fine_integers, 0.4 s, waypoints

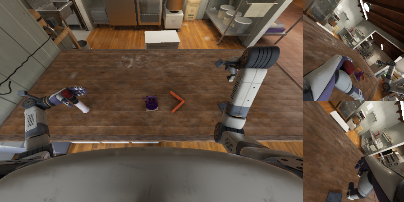R 530 -409 268, 4 -29 -96, 98 -16 9, 28, tips 16 17 106, 16 76 107, 6 44 74, -10 41 66, -21 39 60. L 437 415 189, -26 -97 -2, -97 26 0, 96, tips 15 12 123, 21 -106 124, 4 -101 125, -12 -104 122, -28 -102 103. Base. Head 0 58. Camera 119 0 656, 53 0 -85, 0 -100 0
53038,-40856,26779,22030,18529,-2262,2769,1613,1729,10644,1631,7634,10718,648,4362,7446,-983,4060,6636,-2115,3933,5961,43715,41527,18866,10280,-13438,10067,9600,1465,1211,12298,2077,-10559,12400,392,-10067,12506,-1246,-10424,12183,-2813,-10235,10339,0,0,0,15,10131

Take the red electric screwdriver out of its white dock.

53036,-40857,26778,22030,18529,-2260,2820,1607,1722,10638,1636,7682,10710,650,4365,7374,-988,4074,6565,-2156,4001,5910,43710,41508,18867,10267,-13427,10071,7136,1469,1226,12324,1576,-10559,12400,663,-4311,7437,-1040,-3992,7030,-2098,-3850,6316,0,6,0,36,10134
